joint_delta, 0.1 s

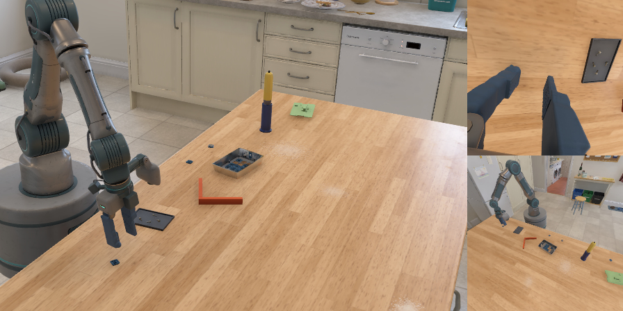R joints 27 18 121 15 44 -27, 433 -152 63, 3 18 -98, 18 97 18, 44. Torso joints 30. Base. Camera 1196 -1203 914, -37 82 -44, 90 43 3

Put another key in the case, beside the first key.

R539521473485509473500 B500500500
